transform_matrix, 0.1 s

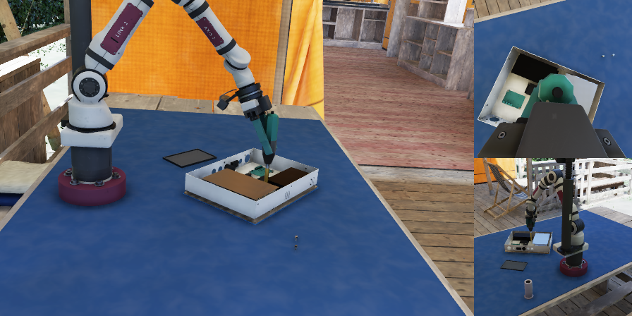R 462 26 142, 42 -20 -88, -40 -92 1, 34. Camera 283 -1167 557, 7 93 -35, 100 -5 8
matrix: 0.813 -0.399 0.424 0.462 -0.348 -0.917 -0.195 0.026 0.467 0.011 -0.884 0.142; gripper: 0.034

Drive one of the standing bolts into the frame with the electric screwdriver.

matrix: 0.812 -0.400 0.425 0.462 -0.349 -0.916 -0.197 0.026 0.468 0.012 -0.884 0.148; gripper: 0.000
